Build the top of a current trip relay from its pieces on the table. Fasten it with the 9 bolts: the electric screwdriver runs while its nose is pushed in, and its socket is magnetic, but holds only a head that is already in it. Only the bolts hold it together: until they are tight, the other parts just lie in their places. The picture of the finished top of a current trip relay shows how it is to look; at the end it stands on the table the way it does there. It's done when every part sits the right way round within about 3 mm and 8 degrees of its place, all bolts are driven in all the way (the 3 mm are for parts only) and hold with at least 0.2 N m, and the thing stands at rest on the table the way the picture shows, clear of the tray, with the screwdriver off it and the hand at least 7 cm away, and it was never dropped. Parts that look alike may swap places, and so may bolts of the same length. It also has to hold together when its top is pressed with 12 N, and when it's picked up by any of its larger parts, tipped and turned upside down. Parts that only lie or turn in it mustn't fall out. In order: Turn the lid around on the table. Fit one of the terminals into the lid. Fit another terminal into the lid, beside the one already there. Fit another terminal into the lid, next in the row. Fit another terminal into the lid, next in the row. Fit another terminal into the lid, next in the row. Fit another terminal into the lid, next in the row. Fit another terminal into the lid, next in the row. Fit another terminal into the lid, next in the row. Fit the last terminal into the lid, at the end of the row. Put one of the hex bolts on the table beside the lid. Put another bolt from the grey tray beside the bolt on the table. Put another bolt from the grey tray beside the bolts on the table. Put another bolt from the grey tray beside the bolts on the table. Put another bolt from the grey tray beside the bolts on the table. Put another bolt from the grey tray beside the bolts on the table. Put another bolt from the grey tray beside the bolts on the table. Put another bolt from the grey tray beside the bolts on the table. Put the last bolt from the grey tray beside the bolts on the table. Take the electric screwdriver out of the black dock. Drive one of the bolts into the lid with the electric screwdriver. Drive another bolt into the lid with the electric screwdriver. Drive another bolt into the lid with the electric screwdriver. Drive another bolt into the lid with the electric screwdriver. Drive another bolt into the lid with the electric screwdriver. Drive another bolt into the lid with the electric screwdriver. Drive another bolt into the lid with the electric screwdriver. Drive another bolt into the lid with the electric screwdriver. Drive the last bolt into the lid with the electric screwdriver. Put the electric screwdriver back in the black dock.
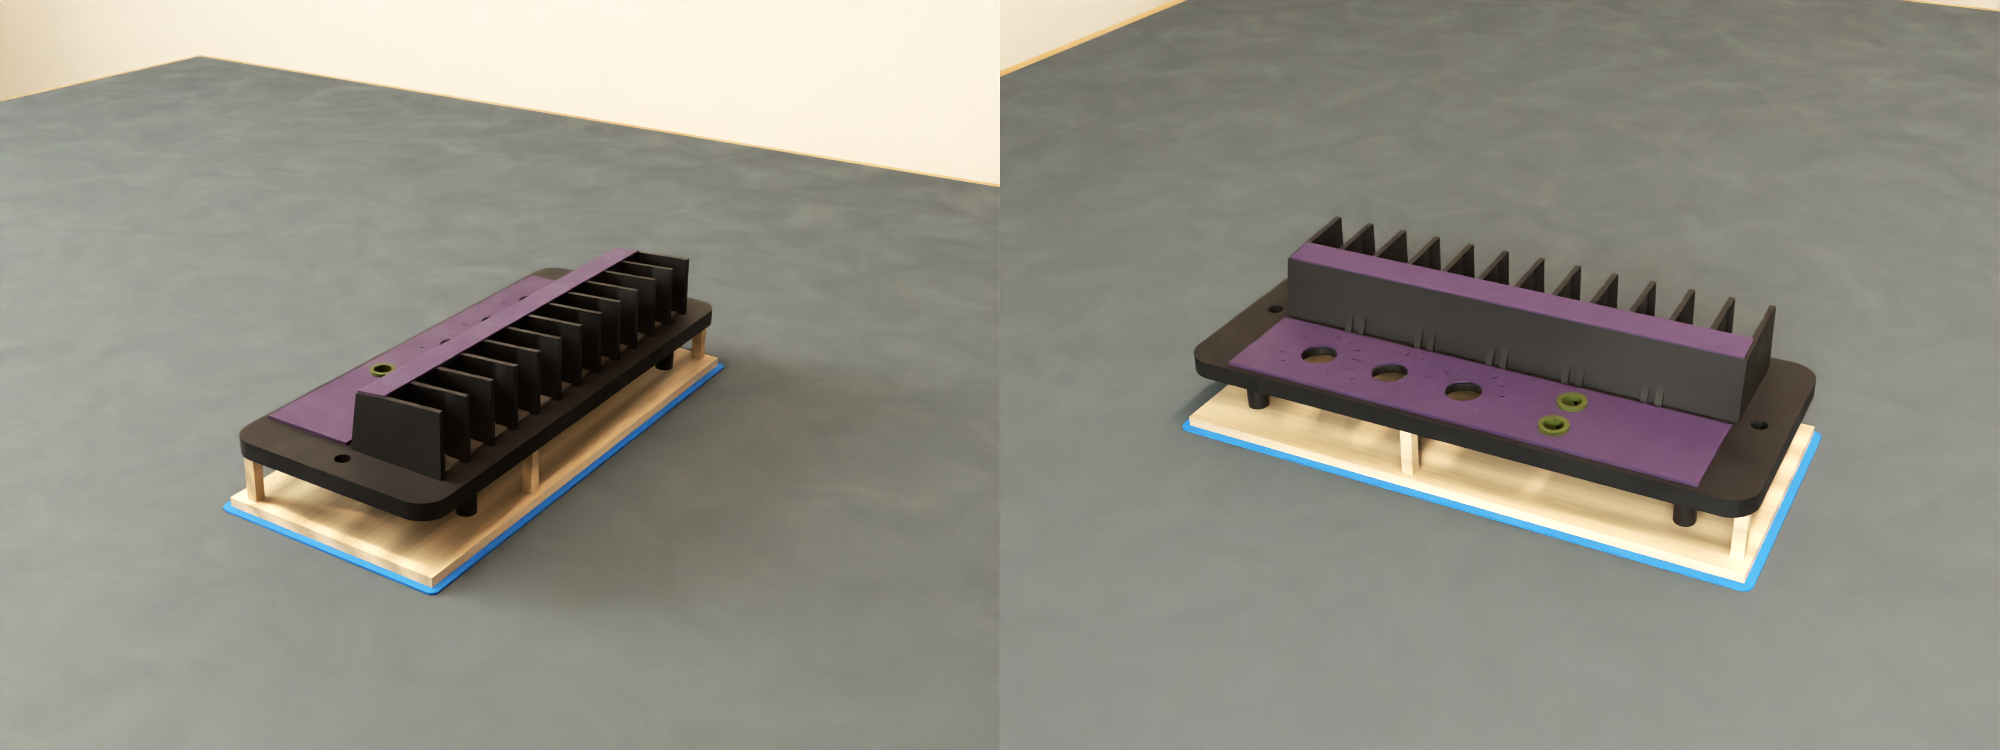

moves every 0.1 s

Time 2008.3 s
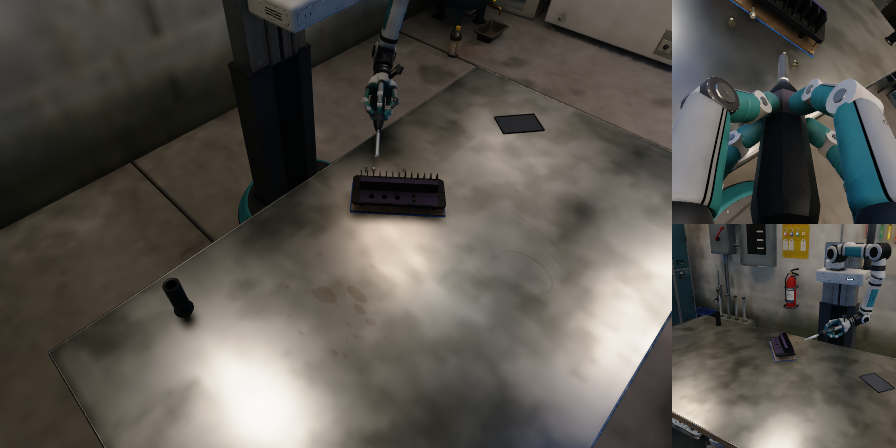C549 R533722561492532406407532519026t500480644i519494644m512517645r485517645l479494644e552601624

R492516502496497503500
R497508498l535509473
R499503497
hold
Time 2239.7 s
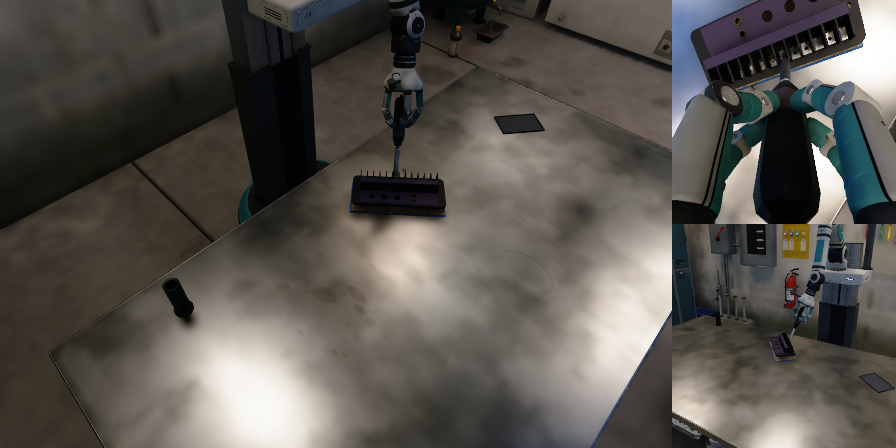C549 R544691508498592460480539590027t500480646i520494646m513519646r487518647l480494646e513540559

R498504500t502515491i471520476
R498503501t502515492m479472476
R499502503t502515492r529476474
R499501502501500500500t502516491i470520475m478471475r529475473l527505483
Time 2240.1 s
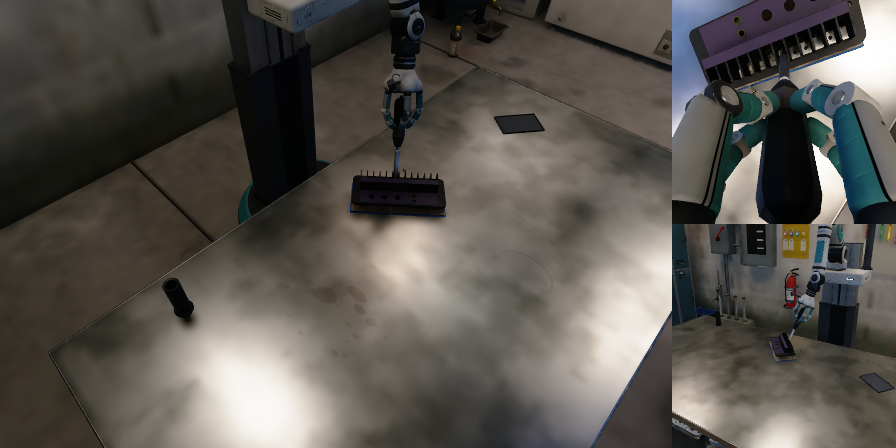C549 R544692508498592460480539590027t500481646i520494646m513519646r487519647l480495646e513541559

R499500499503500500500t502516491
R498498494506500500500t502516492l527504483
R497498489508500499500t502516492
R496497485509500499500t502516492
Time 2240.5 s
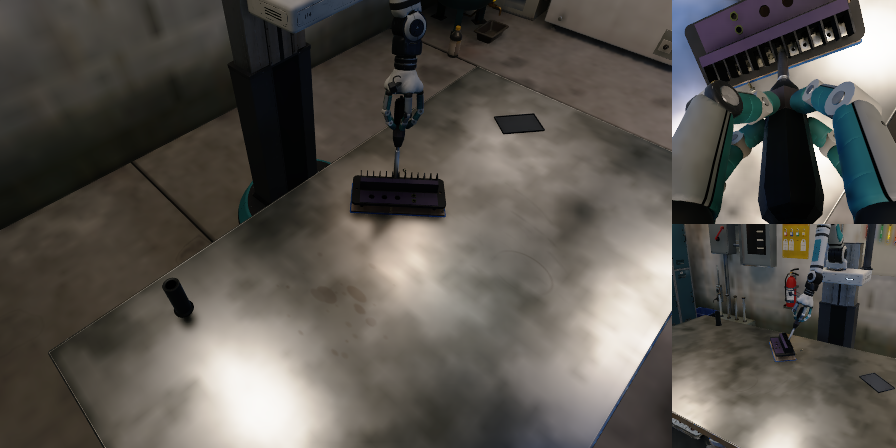C549 R544691506498594466480533592027t500481646i520494646m513519646r487519647l480495646e511541557

R496498484510500499500t502516492
R497498484510500498500t502515492m478472475
R497497484510500498500t502515492i471520476r528475474l526504484
R497495483510500499500t502515492i472519477m478472476l525504485
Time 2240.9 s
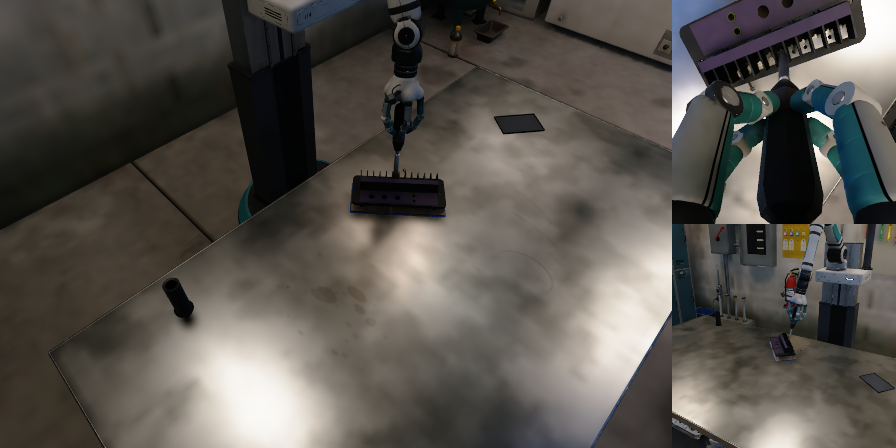C549 R543690500499598480480520596027t500481646i520494646m513519646r487519647l480495646e508541552

R497497482510500499500t502514492m479473476r528476475
R497497482510500499500t502514492l524504485
R496498483509500499500t502514492m479473477
R496499484508500498500t502514492
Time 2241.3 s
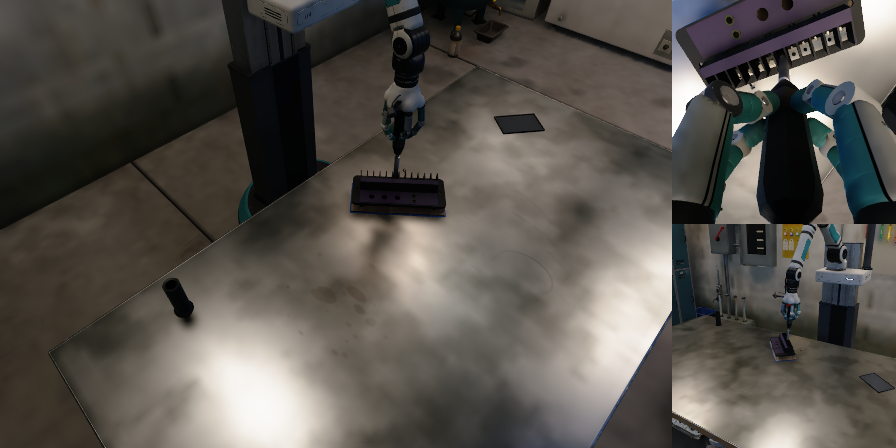C549 R542689493500600494480506598027t500480646i520494646m513519646r487519647l480495645e505545546

R497500487507500498500t502515492m479473476l525504485
R499500492t502515492i471519477m478472476
R500500498501500500500t502516492i471519476r528475474l525504484
R500500502t502516492
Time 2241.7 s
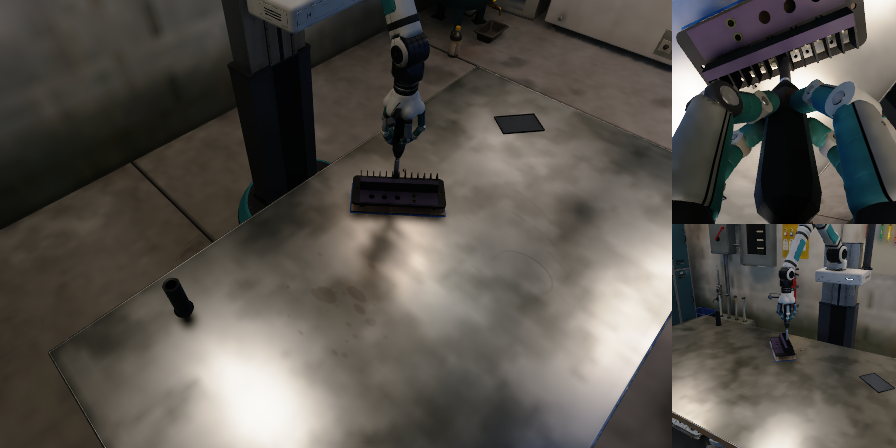C549 R542689489501600501480500598027t500480646i520494646m513519646r487519647l481494646e505547542

R500500503t502516491
Rt502515492i471519477l525504485
Rt502515492i472519477m479473477r528476475l524504485
R499500501500500500500t502515492
Rt502515492
Rt502515492i472519478l524504486
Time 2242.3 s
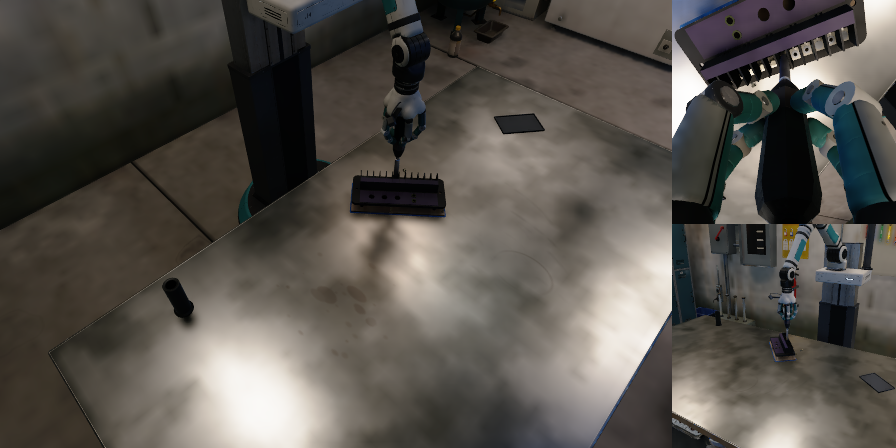C549 R542689490501600501480500598027t500480646i520494646m513519646r487519647l480494646e505547543

Rt502515492r528477476
Rt502515492l523504486
Rt502514492
R499499504498500500500t502514492
R499499510494500501500t502514492r527477476
R500498516490500501500t502515492r528476475
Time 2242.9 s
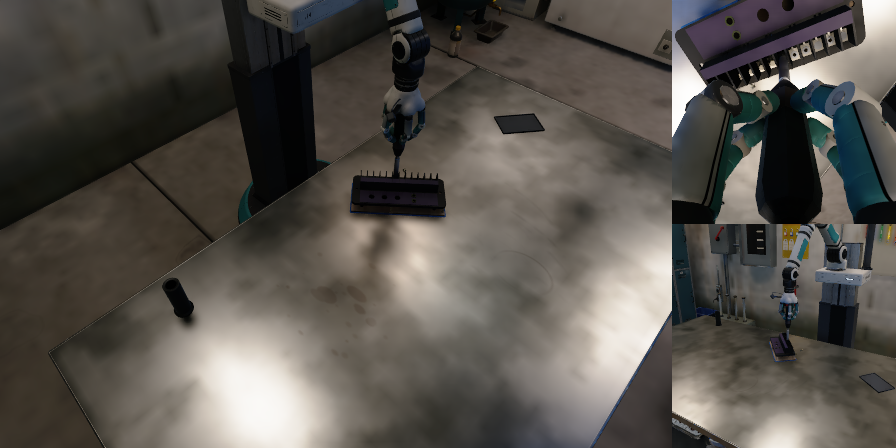C549 R542689491500600497480503598027t500480646i520494646m513519646r487519647l480494646e505546545

R500496521487500501500t502516492i471519477m479472476l525505485
R501496521487500501500t502516491i471519476m478471475r528475474
R502497520488500501500t502516491m479472476
R502500518489500501500t502516491l524505485
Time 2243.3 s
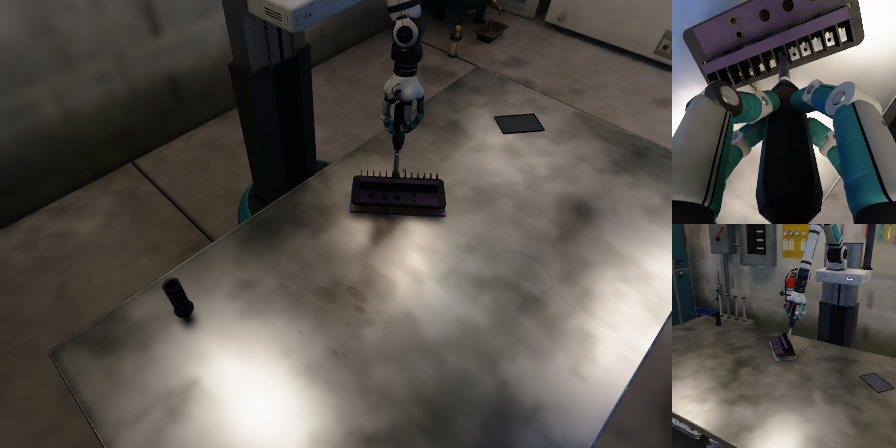C549 R543688500499597477480523595027t500480646i520494646m513519646r487519647l481494646e507541553

R501501517490500501500t502515492i471519477r528476475
R500503516491500501500t502515492
R500504516491500501500t502515492
R500504515491500501500t502515492m479473477
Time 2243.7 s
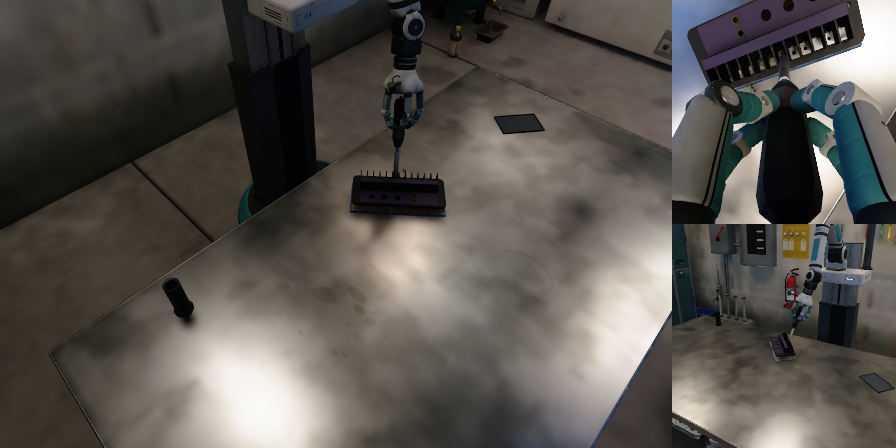C549 R543690507498593464479535591027t500480646i520494646m513519646r487519647l481494646e511540558

R500503509494500500500t502515492
R500503502t502515492
R498504499t502515492
R498505499t502515492l523504486
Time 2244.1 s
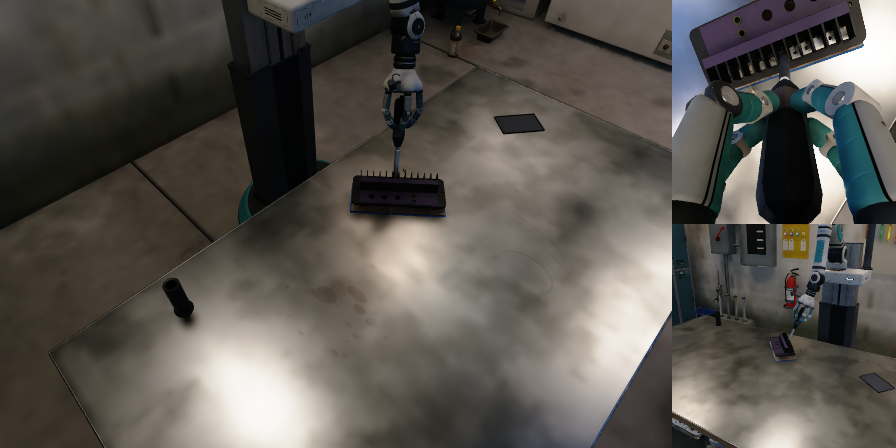C549 R543692508498592460479539590027t500480646i520494646m513519646r487519647l481495645e513541559

Rt502515492
R499502500t502515492l524504486
R499501501t502515492
R499501502t502515491m477473476l524503485
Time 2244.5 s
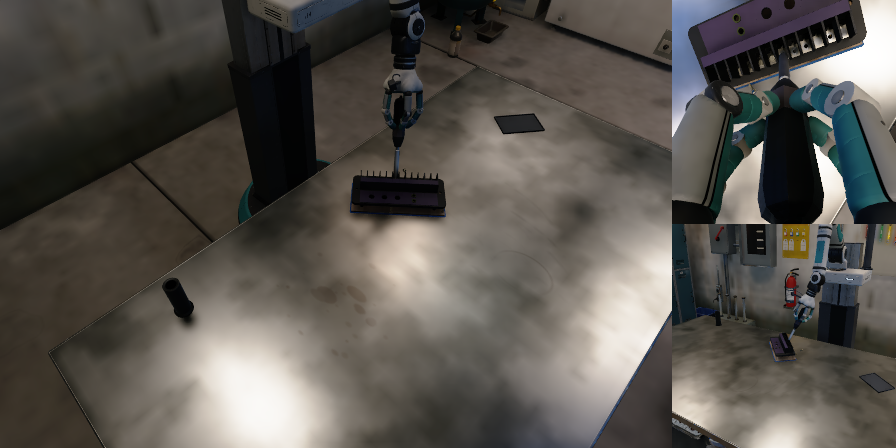C549 R544692509498592460479539590027t500481646i520493646m514518646r488519647l480495645e514541559

R498500499502501500500t502515491i471520476r526474474
R498498494505501499500t502515492i471521476l525502485
R498497489507500499500t502516491i470521474m476472474r527472472l527503484
R498497485509500499500t502518490i468521472m475470471r528471470l528503482
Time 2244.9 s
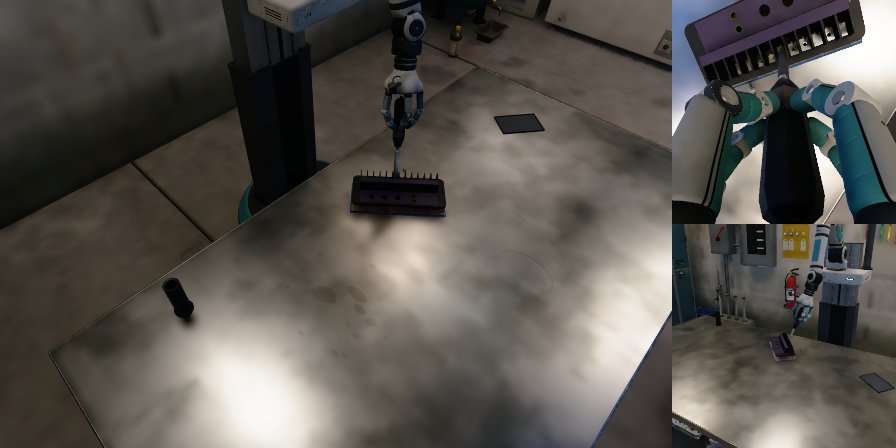C549 R544691507498594466479532592027t500481646i520494646m513519646r488519647l481495645e512541558

R498497484510500499500t502518490m476470472
R498497483510501498500t502518490
R497498482510501498500t502518490
R497497481510500498500t502518490
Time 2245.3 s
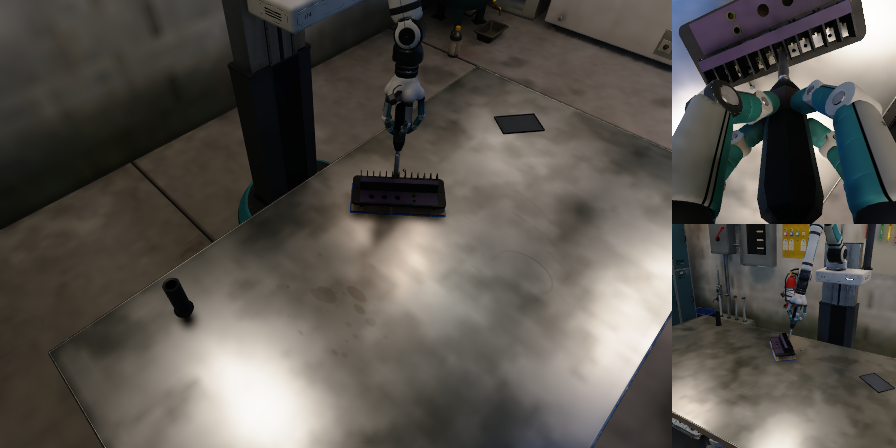C549 R543690500499598480480519596027t500481646i520495646m512519646r486518647l481494645e508542553

R497497482510499498500t502518491i468520473l527504483
R497498482510500499500t502518490
R497499482509500499500t502518490r529473471l527505483
R497500483509500499500t502517491i469519474m478470474l526505484
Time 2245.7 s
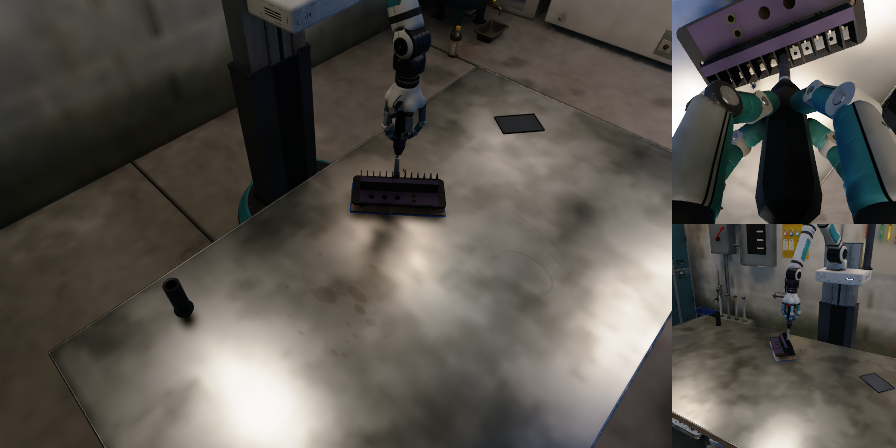C549 R543689493500600494480506598027t500480646i520495646m512519646r486518647l481494645e506545546

R497501487507500499500t502517490r529474472l525505484
R497501491505500499500t502516491i470519475m479471475r528474473
R498501496t502516491l525504485
Rt502516491r528475473l524504485
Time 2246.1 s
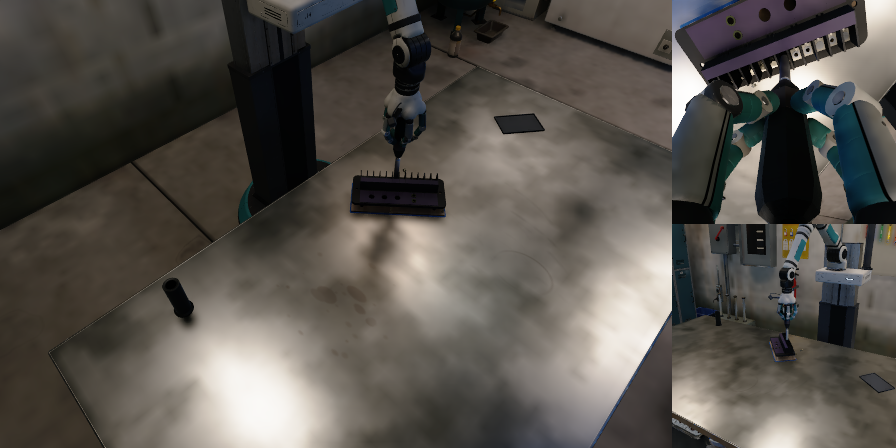C549 R542689490501600501480499598027t500480646i520495646m512519646r486518647l481494645e505548542

R498501502t502516491
R498502503t502516491l524505485
Rt502516491
Rt502516491
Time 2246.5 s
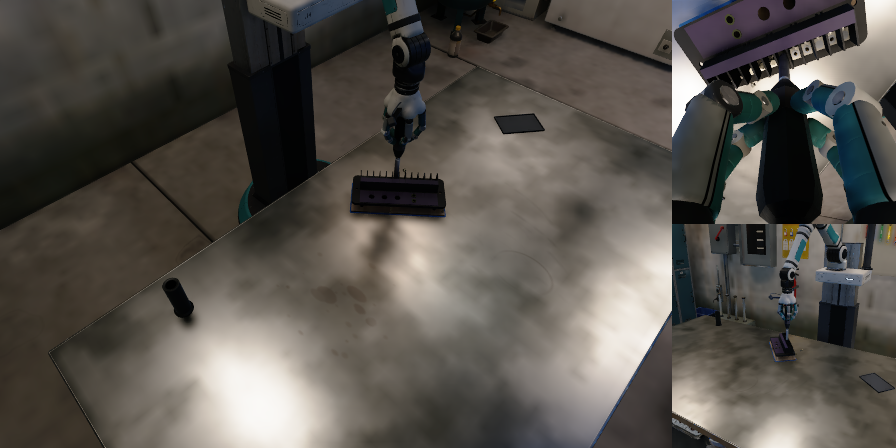C549 R542689490501600501480500598027t500480646i520495646m512519646r486518647l481494645e505547543

Rt502516491
Rt502516491
Rt502516491
Rt502516491
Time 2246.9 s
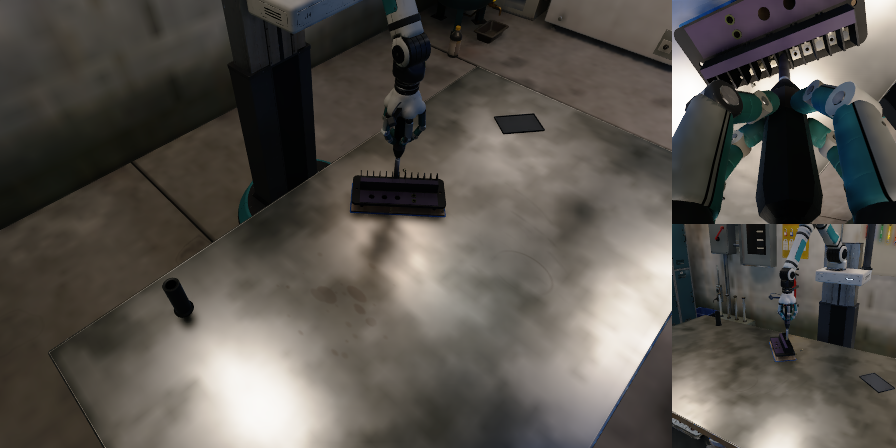C549 R542689490501600501480500598027t500480646i520495646m512519646r486518647l481494645e505547543

Rt502516491
R499500505497500500500t502516491
R499499511494500501500t502516491r529475473
R500499517490500501500t502517491
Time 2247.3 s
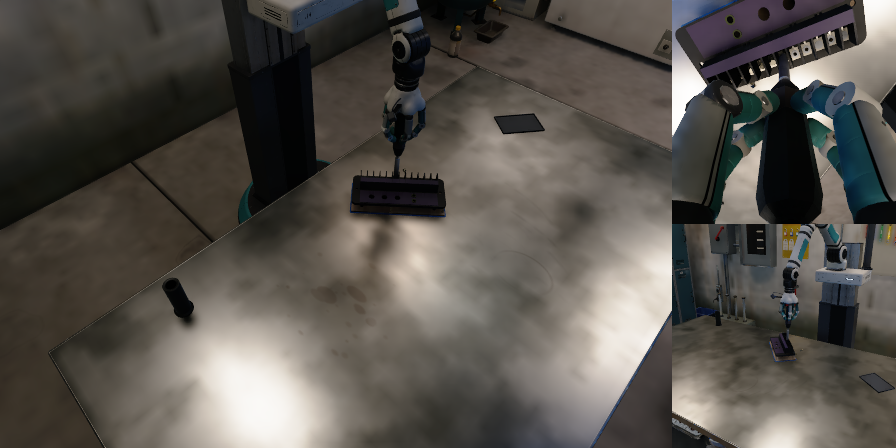C549 R542689493500600495480505598027t500480646i520495646m512519646r487518647l481494645e505546545

R500499521487500501500t502517491i470518475
R500498521486500501500t502516491
R500498519488500501500t502516491m479471475l523505486
R499498517489500501500t502516491r528475474
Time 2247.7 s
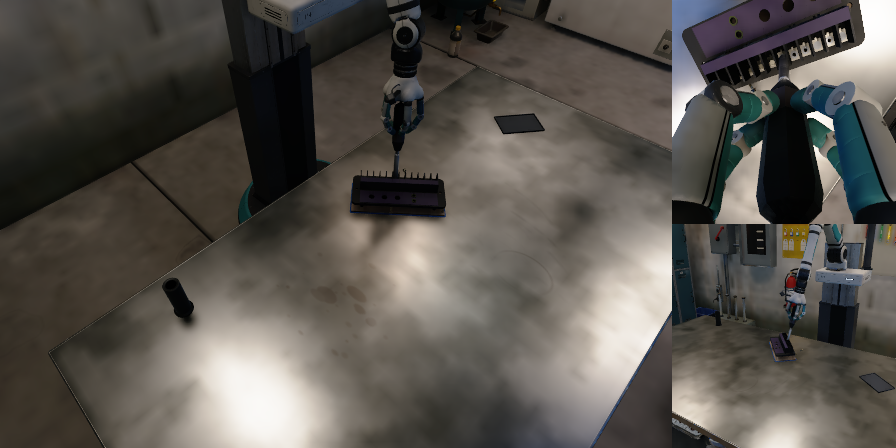C549 R543689500499597476479523595027t500480646i520494646m512519646r487518647l481494645e507541553

R499500515490501501500t502516491i470518476m480471475
R500502515491501501500t502516491
R500503515491500502500t502516491
R500503514491500501500t502516491r528476474
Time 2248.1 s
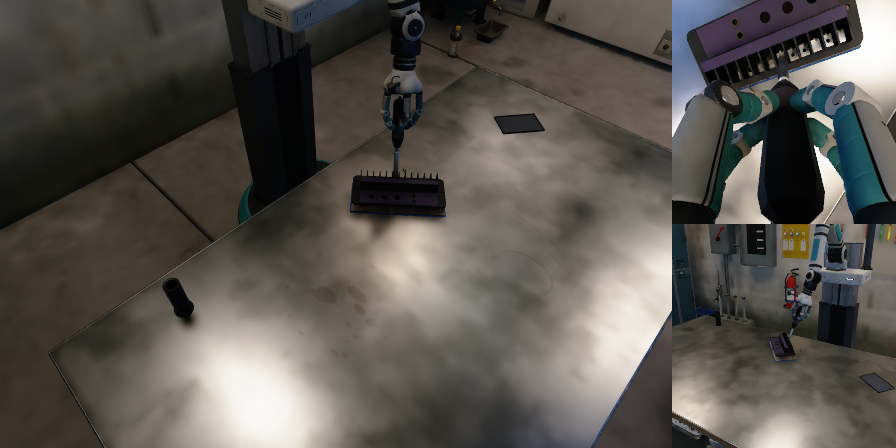C549 R543690506497593463479535591027t500480646i520494646m513519646r487518647l481494645e511540558

R500503509494500500500t502516491
R499503502t502516491
R498503498t502516491
R499502498t502516491
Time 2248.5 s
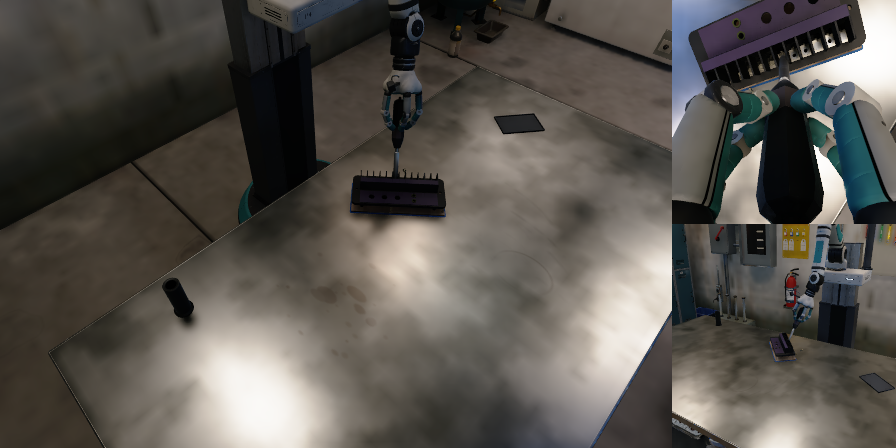C549 R543692507498592460479539590027t500480646i520494646m513518646r487518646l481494645e513541558

R499501501t502516491
R499501502t502517491i470518475
R499501502t502517491
R499501503t502517491
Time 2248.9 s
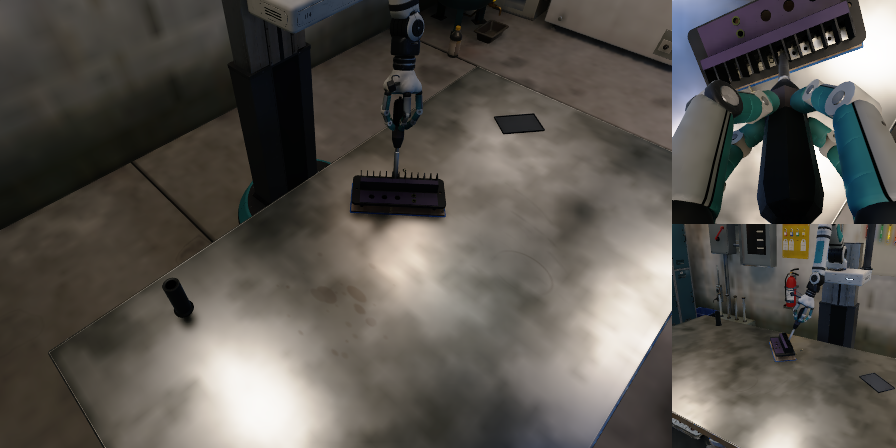C549 R543692508498592460479539590027t500480646i520494646m513518646r487518646l481494645e514541559

R498500500503500500500t502516490
R498498494505500500500t502516491
R497497489507500499500t502516491
R497497486509500499500t502518490i468519473m477468471r529474472l525505485
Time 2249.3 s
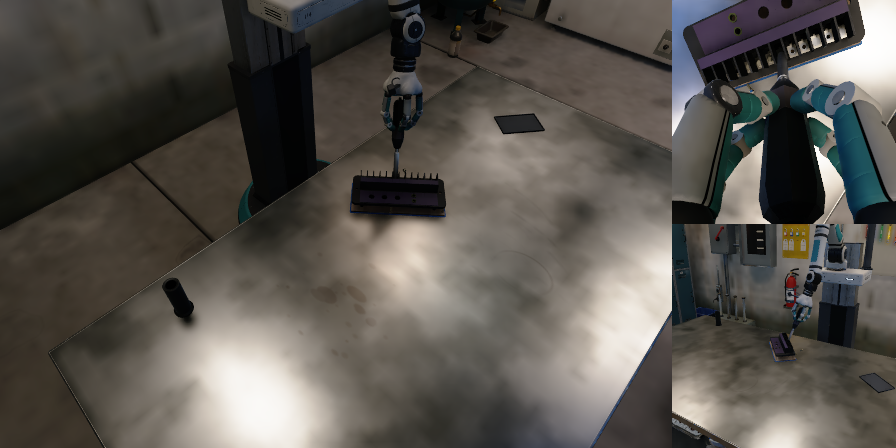C549 R543692506498594467479532593027t500480646i520494646m513519646r487518646l481495645e512541557

R497497485510500499500t502519490i467519472m477467470r529473471l526506484
R497497484510500499500t502519490m477468471
R496497483510500499500t502519490m478469472
R496497482510500499500t502519489l525505484
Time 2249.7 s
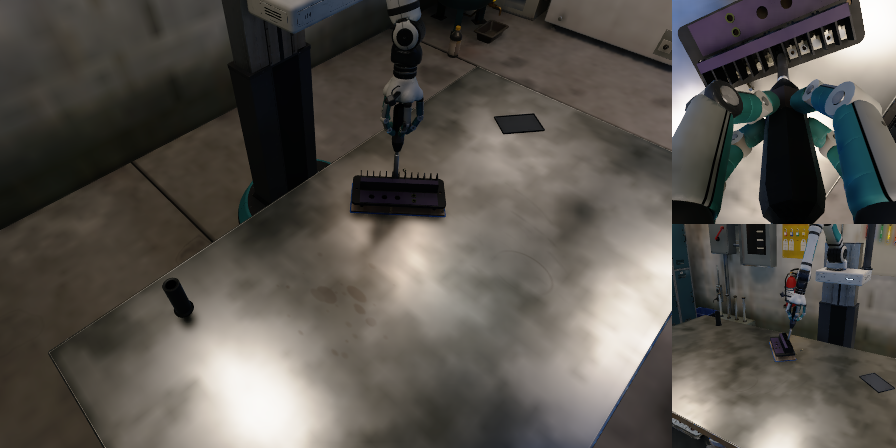C549 R542690499499598481480519596027t500481646i520494646m513519646r487518646l481495645e508542552

R497498482510500499500t502518490i468519473m478469473r529474472l525505485
R498500482510500499500t502518490l524505486
R497500482510500499500t502517490i469519474m479470474r529475473
R497500483509500499500t502517490
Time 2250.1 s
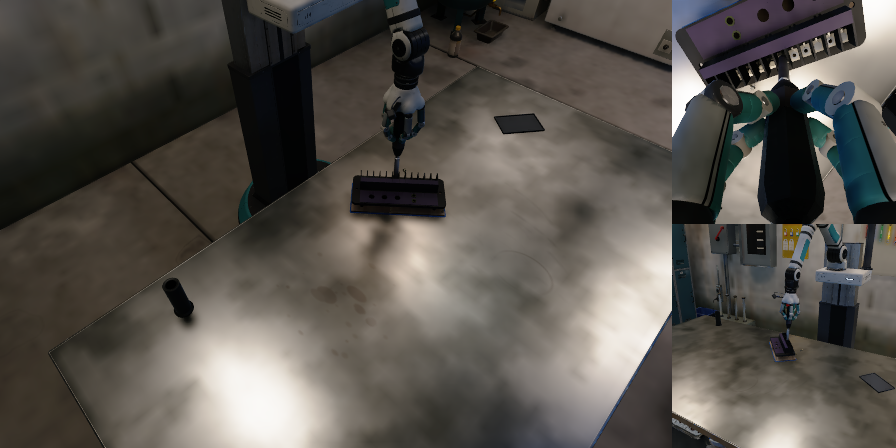C549 R542689493500600493480507598027t500480646i520494646m513519646r487518646l481495645e506545546

R497500487507500499500t502517490l523505486
R498501492505500499500t502517490
Rt502517490r528475474
R499502501t502517490l523504486
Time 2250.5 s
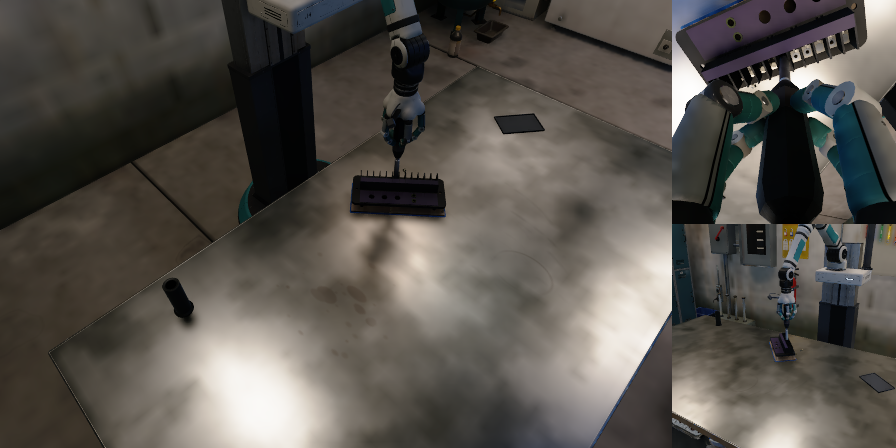C549 R542689489501600501480499598027t500480646i520494646m513518646r487518646l481495645e505548542

R499502503t502518490
R499501503t502518490
Rt502518490
Rt502517490
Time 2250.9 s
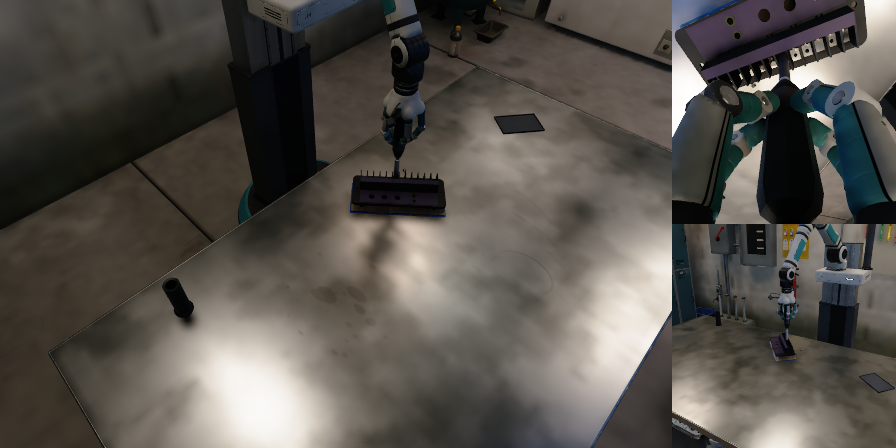C549 R542689490501600501480499598027t500480646i520494646m513518646r487518646l481495645e505547542

Rt502517490
Rt502517490
Rt502518490
Rt502518490
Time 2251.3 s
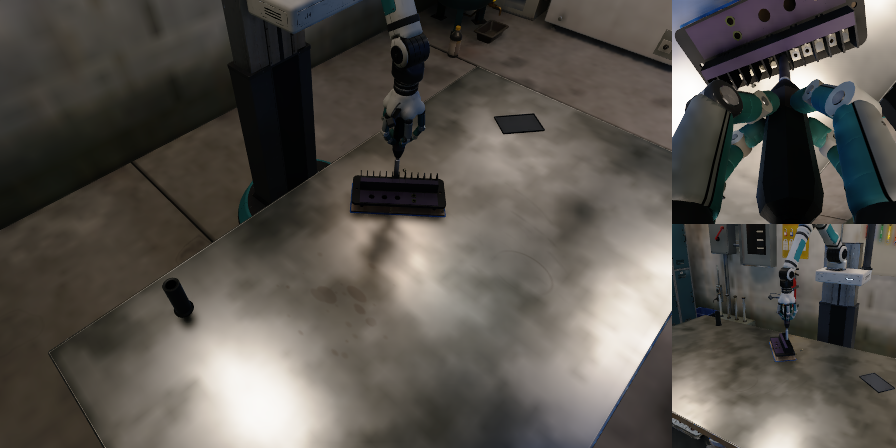C549 R542689490501600501480499598027t500480646i520494646m513518646r487518646l481495645e505547542

R499501503499500501500t502518490
R499500508496501501500t502518490
R499499513492500501500t502518490
R500498519488500502500t502518490
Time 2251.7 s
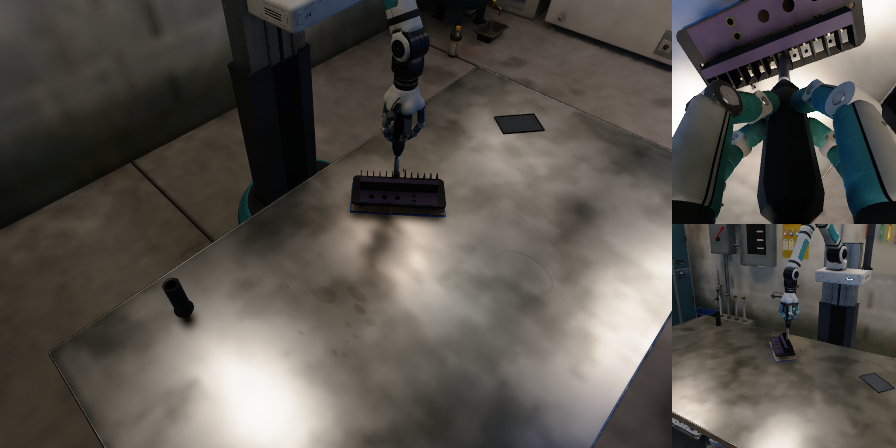C549 R542689492500600495480505598027t500480646i520494646m513518646r487518646l481495645e505545545

R501497522486500502500t502518490
R502498521487500501500t502518490l523504487
R501498519489500501500t502518490
R501500518490500501500t502518490
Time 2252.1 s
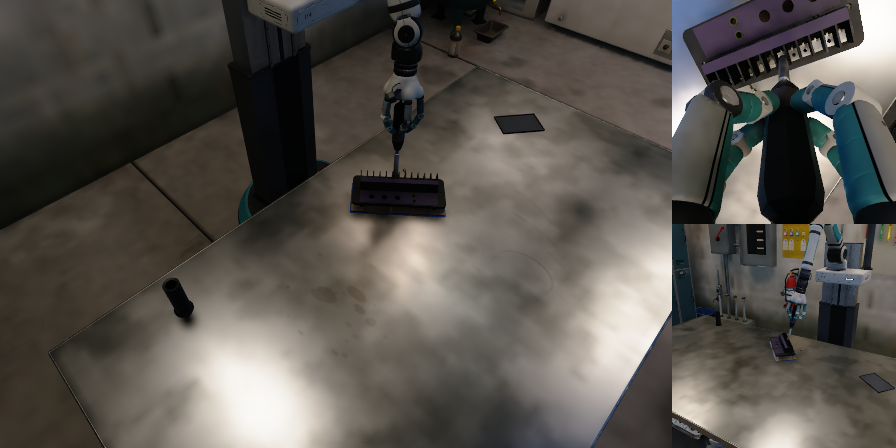C549 R543689501498597475480524595027t500480646i520494646m513519646r487518646l481495645e507541553

R500501516490500501500t502517490
R500503516491501501500t502517490r528476475
R500504515491501501500t502517490
R500504512492500501500t502518490
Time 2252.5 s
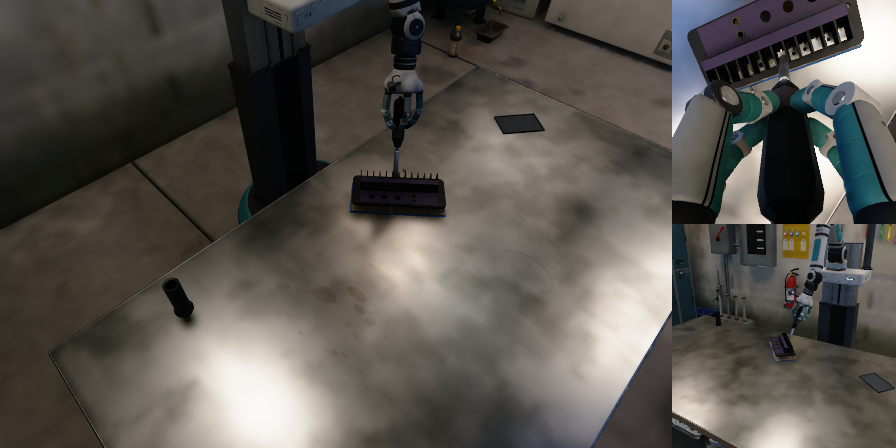C549 R543691507497593462479536591027t500480646i520494646m513519646r487518646l481495645e511540558

R499503506t502518490
R499503501t502518490
R498503500t502517490
R498504500t502517490l522503487
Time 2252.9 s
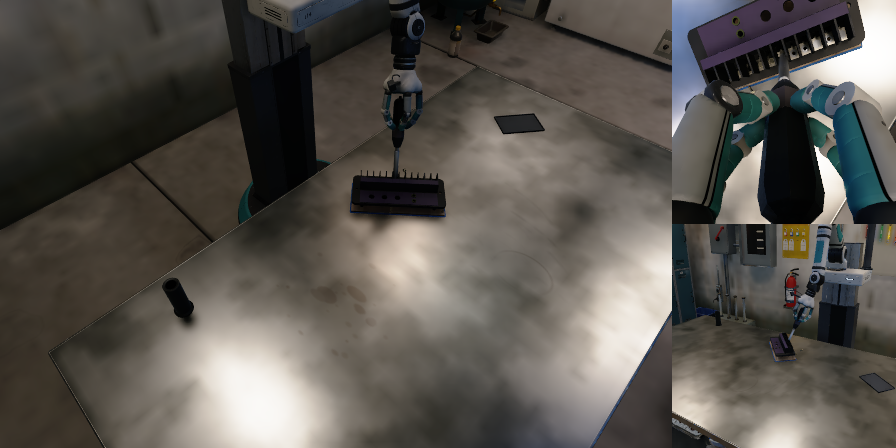C549 R543692508497592460479538590027t500480646i520494646m513519646r487518646l481495645e513541559

R499503501t502517490
R499502501t502518490l523503487
R499502502t502518490r528475474
R498501502501500500500t502518489i468519473m479470473l523504486
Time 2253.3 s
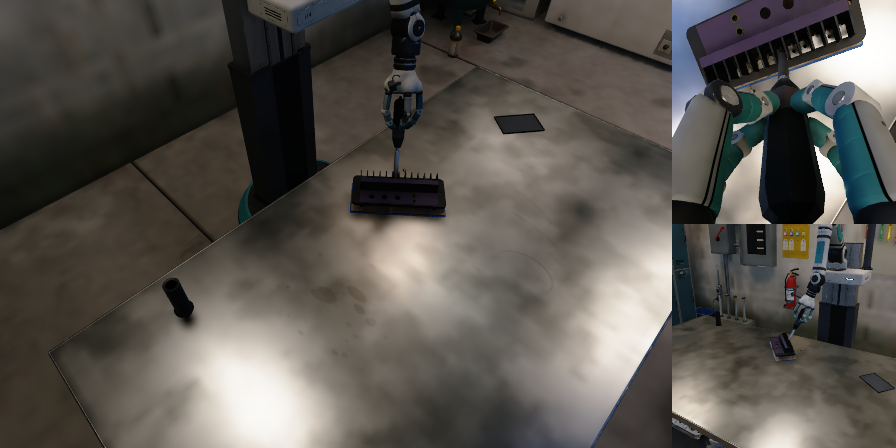C549 R544693509497592460479539590027t500481646i520494646m513519646r487518647l481495645e514541559

R497499498503500499500t503518489
R496497493506500499500t503518489
R497497488509500499500t503519489i468519472m478469472r528474472l524504485
R497497485509501499500t503519489i467519471m478468471r529473471l525504485
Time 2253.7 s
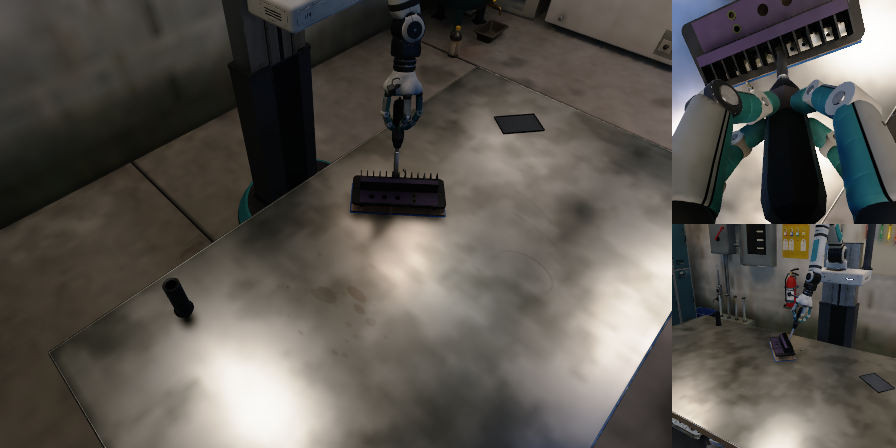C549 R543691506498595468479531593027t500481646i520495646m513519646r487519647l481495645e511541557

R497497484509501499500t503520488i466519470m478467470l526504484
R497496484510500499500t503520488r529472470
R497496483511500499500t503520488
R497497482511500499500t503520488
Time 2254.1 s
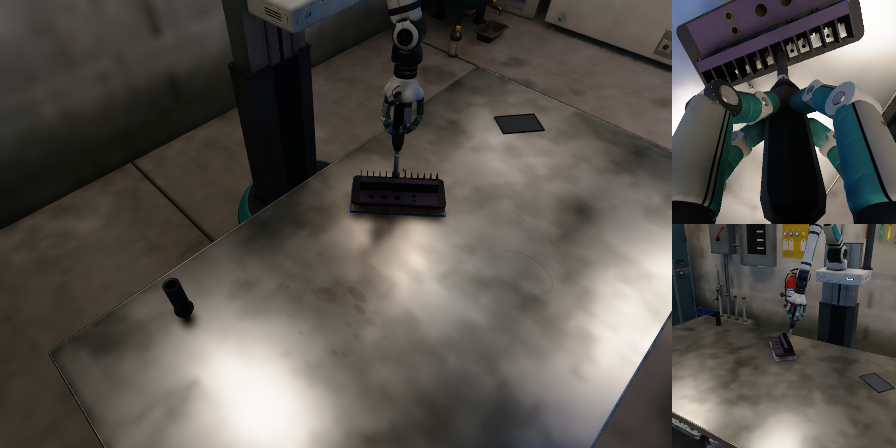C549 R543690499499598482480517596027t500481646i520494646m513519646r487518647l481495645e508542552

R497497482510500499500t503520488
R497498483509500499500t503520489
R497499483509500499500t503520489r529473471
R497500484508500498500t503520489l525504485
